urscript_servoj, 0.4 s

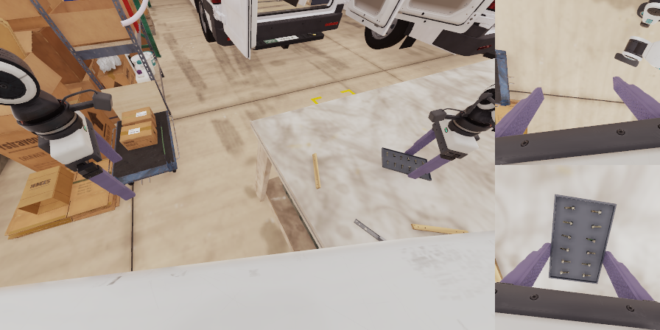R joints 28 64 -11 66 -120 97 -79, 415 -626 75, 0 -1 -100, 88 -48 1, 96. L joints 88 66 -84 116 91 -94 -10, 400 300 183, 0 0 -100, -87 -50 0, 128. Torso joints 359. Base. Camera 142 -8 556, 56 -6 -82, -11 -99 0
servoj([0.4846, 1.1131, -0.1866, 1.1455, -2.0894, 1.6863, -1.3705]) # right
rq_move(64) # right
servoj([1.5347, 1.1582, -1.4663, 2.0327, 1.5916, -1.6400, -0.1731]) # left
rq_move(0) # left
set_torso([0.359])
set_base([0.000, 0.000, 0.0000])

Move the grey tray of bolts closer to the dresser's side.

servoj([0.2307, 1.2110, -0.0769, 1.4243, -1.9416, 1.6720, -1.3753]) # right
rq_move(84) # right
servoj([1.5337, 1.1618, -1.4663, 2.0351, 1.5908, -1.6381, -0.1744]) # left
